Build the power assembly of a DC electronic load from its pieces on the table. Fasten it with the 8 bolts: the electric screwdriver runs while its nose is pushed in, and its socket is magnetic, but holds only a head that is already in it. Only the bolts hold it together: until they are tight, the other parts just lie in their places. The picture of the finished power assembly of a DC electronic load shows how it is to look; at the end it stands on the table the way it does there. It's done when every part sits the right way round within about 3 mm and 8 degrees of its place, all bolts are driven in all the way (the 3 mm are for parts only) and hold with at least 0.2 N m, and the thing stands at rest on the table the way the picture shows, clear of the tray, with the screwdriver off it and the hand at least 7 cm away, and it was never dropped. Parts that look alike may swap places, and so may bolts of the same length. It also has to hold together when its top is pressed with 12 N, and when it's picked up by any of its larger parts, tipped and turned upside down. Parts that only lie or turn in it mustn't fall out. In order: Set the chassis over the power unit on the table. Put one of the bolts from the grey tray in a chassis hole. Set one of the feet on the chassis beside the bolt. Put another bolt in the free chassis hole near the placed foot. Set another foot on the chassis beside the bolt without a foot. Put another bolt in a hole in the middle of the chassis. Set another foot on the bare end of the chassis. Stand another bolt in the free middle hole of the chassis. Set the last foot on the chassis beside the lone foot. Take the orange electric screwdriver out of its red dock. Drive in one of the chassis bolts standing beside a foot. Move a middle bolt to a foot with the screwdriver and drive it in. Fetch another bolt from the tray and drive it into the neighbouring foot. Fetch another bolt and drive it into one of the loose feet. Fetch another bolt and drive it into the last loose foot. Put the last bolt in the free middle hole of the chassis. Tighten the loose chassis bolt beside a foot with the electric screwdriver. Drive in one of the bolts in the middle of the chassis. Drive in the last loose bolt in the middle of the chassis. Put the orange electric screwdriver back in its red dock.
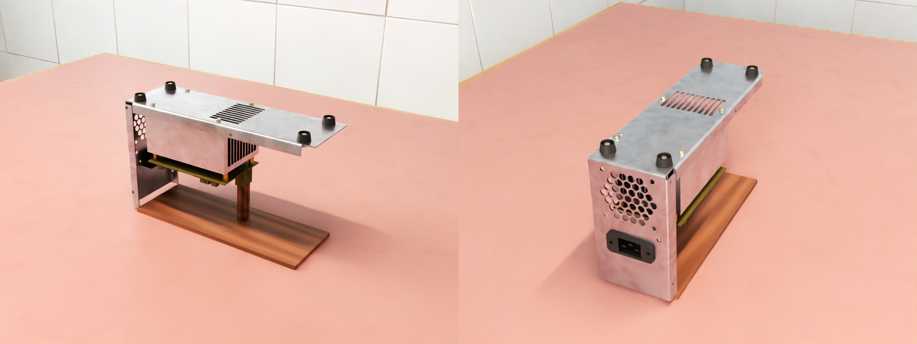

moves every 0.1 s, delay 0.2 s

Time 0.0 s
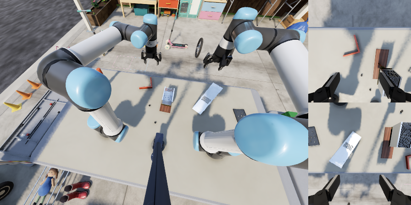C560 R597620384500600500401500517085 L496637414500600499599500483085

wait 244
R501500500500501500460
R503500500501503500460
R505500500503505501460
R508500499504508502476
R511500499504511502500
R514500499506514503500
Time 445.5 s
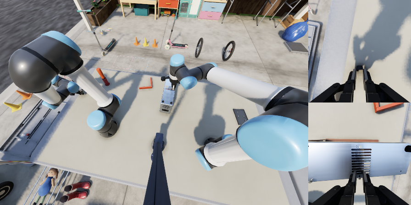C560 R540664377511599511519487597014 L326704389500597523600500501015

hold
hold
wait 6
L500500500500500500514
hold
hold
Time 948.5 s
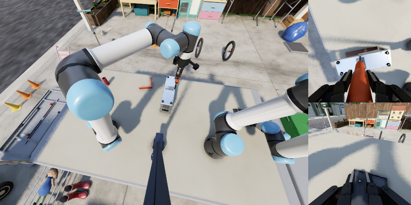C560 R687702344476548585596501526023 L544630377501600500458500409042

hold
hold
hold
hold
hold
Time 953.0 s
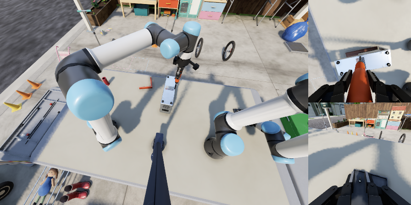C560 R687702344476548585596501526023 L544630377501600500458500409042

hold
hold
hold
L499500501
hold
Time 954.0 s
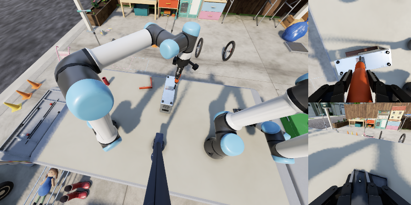C560 R687702344476548585596501526023 L543630377501600500458500409042

L498500501
L499500502
L501500502
hold
L502500500
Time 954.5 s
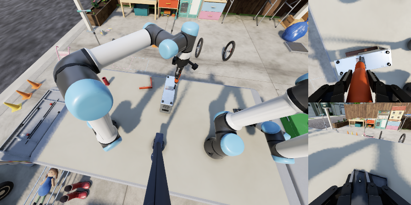C560 R687702344476548585596501526023 L543630378502600499458500409042

L502500499
L502500498
L501500498
L499500498
L498500499
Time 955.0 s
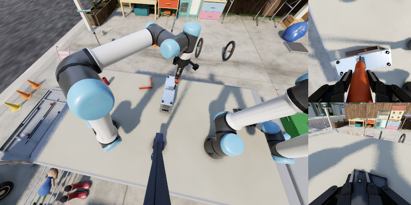C560 R687702344476548585596501526023 L543630377500600500458500409042

hold
L500500501
L500500501
L500500501
hold
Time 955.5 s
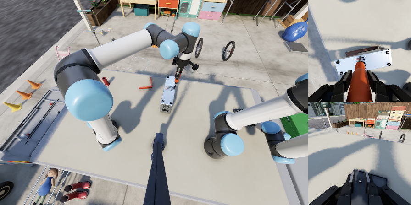C560 R687702344476548585596501526023 L543630377501600500458501409042

hold
hold
hold
hold
hold
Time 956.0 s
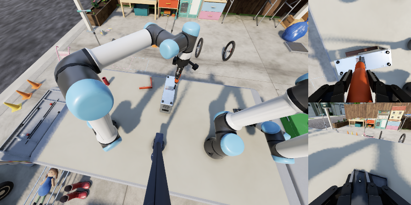C560 R687702344476548585596501526023 L543631377501600500458500409042

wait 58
L500495500
L500488501
L502482508
L504481518
L508484530
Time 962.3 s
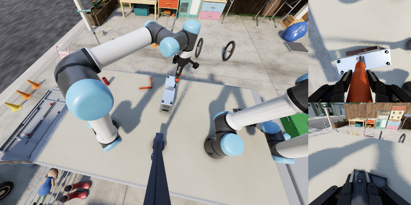C560 R687702344476548585596501526023 L543627378501600500458500409042

L512487539
L513490544
L512490544
L509497535
L506506522
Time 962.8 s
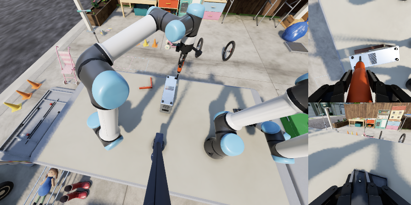C560 R687702344476548585596501526023 L548620397501600499458500409042

L504511512
L502511504
L500507500
hold
hold
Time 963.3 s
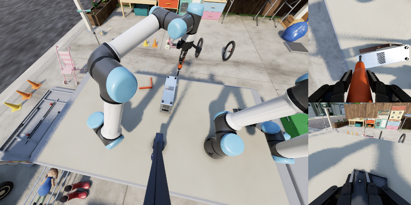C560 R687702344476548585596501526023 L550624405501600500458500409042

hold
hold
hold
hold
hold
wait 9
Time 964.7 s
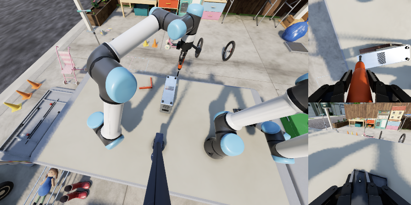C560 R687702344476548585596501526023 L550624405501600500458500409042

hold
hold
hold
hold
hold
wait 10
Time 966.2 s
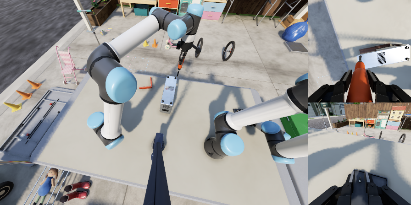C560 R687702344476548585596501526023 L550624405501600500458500409042

hold
hold
hold
hold
hold
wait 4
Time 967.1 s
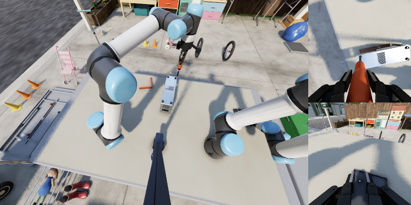C560 R687702344476548585596501526023 L550624405501600500458500409042

hold
hold
hold
hold
hold
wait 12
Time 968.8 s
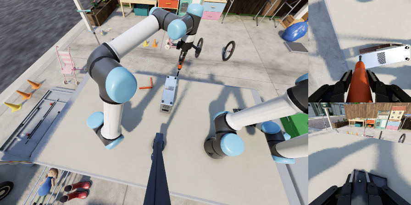C560 R687702344476548585596501526023 L550624405501600500458500409042

L500500500
L498501501
L497502501
L496502501
L496503501
L497503501
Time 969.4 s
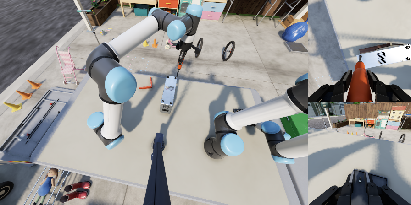C560 R687702344476548585596501526023 L550625406501600500458500409042

L498503501
L498503501
L499503500
L499503500
L500502500
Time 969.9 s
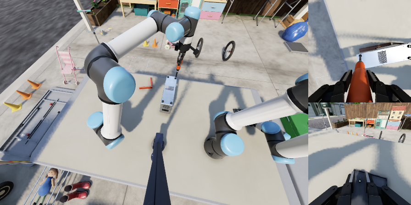C560 R687702344476548585596501526023 L548627406501600500458500409042

L500502500
hold
L500501500
hold
hold
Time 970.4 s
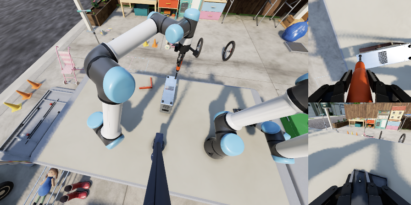C560 R687702344476548585596501526023 L548629406501600500458500409042

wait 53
L499500499
L499501499
L500501500
L500501500
L500502499
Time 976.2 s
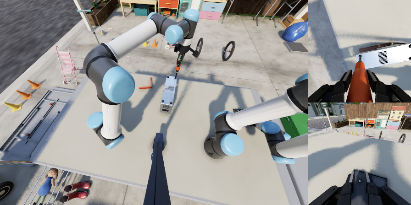C560 R687702344476548585596501526023 L548629406501600500458500409042

hold
L500499500
hold
hold
hold
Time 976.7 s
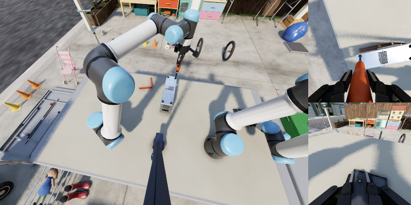C560 R687702344476548585596501526023 L548629406501600500458500409042

hold
hold
hold
hold
hold
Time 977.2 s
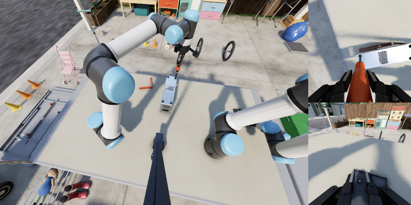C560 R687702344476548585596501526023 L548629406501600500458500409042

hold
hold
hold
hold
hold
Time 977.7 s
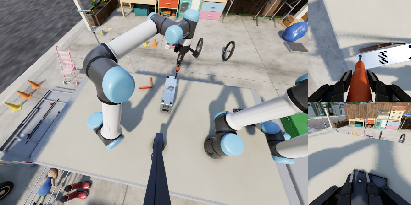C560 R687702344476548585596501526023 L548629406501600500458500409042

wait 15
L500500500
L500502500
L500504500
L500505500
hold
hold
hold
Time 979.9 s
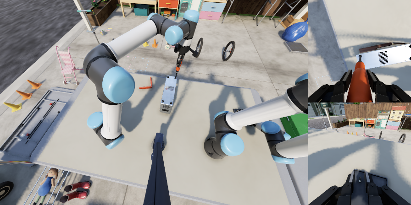C560 R687702344476548585596501526023 L548630406501600500458500409042

L500504500
hold
hold
L500504499
hold
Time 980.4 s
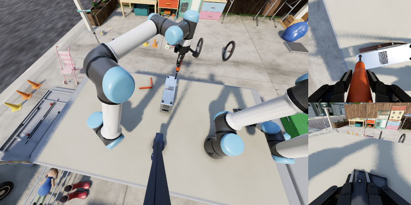C560 R687702344476548585596501526023 L548630406501600500458500409042

hold
L501504500
hold
L501504501
hold
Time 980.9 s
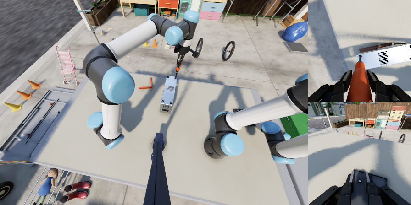C560 R687702344476548585596501526023 L548630406501600500458501409042

L500504501
L499504500
hold
hold
hold
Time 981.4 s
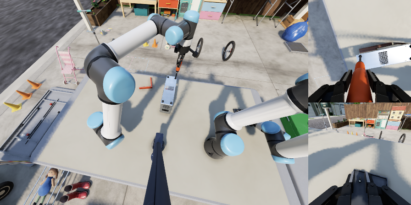C560 R687702344476548585596501526023 L548631406501600500458500409042

hold
hold
hold
hold
hold
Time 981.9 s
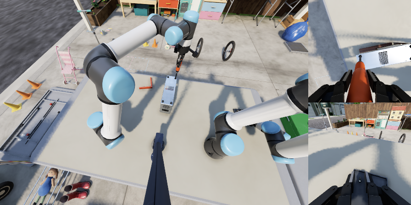C560 R687702344476548585596501526023 L548631406501600500458500409042

hold
hold
hold
hold
hold
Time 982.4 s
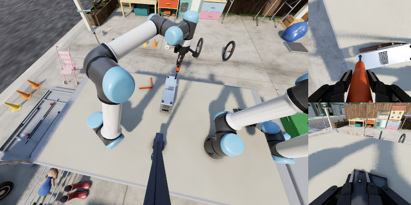C560 R687702344476548585596501526023 L548631406501600500458500409042

hold
hold
hold
hold
hold
hold
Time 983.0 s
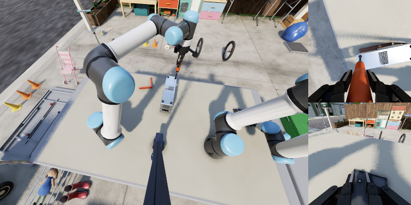C560 R687702344476548585596501526023 L548631406501600500458500409042

hold
hold
hold
hold
hold
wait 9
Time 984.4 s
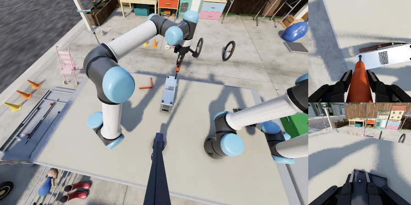C560 R687702344476548585596501526023 L548631406501600500458500409042

hold
hold
hold
hold
hold
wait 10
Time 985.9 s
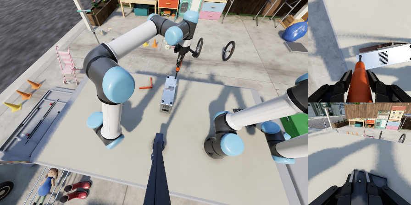C560 R687702344476548585596501526023 L548631406501600500458500409042

hold
hold
hold
hold
hold
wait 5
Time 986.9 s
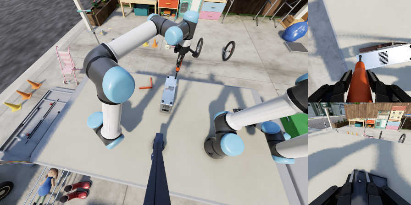C560 R687702344476548585596501526023 L548631406501600500458500409042

hold
hold
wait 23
L500504499
hold
L501504499
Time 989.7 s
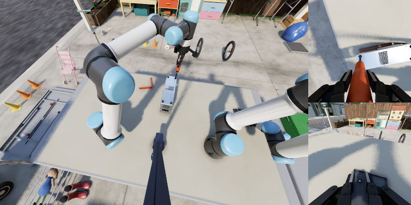C560 R687702344476548585596501526023 L548631406501600500458500409042

hold
L500505500500501500500
L500505500
hold
hold
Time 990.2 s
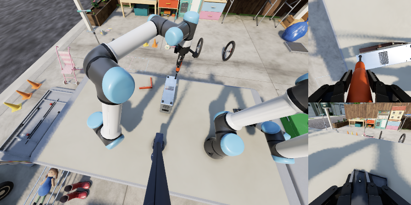C560 R687702344476548585596501526023 L548631406501600500458501409042

hold
L500505500
hold
hold
hold
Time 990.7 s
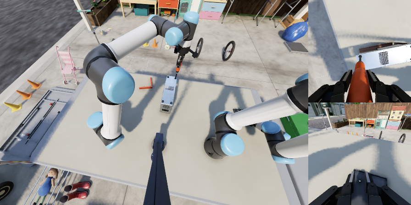C560 R687702344476548585596501526023 L548631406501600500458501409042

hold
L500505500
hold
L500505500499501500500
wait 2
L500505500500500500500
hold
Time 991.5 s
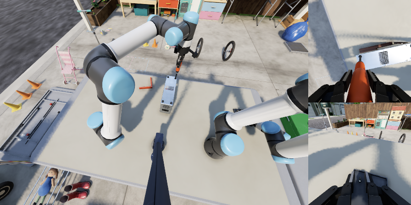C560 R687702344476548585596501526023 L548631406501600500457501410042

hold
hold
hold
hold
hold
hold
L500505500500501500500
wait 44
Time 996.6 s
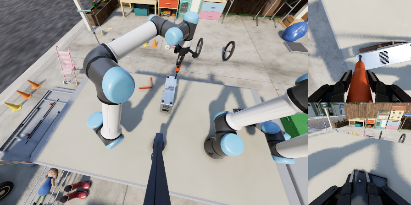C560 R687702344476548585596501526023 L548631406501600500456501410042

hold
hold
hold
hold
hold
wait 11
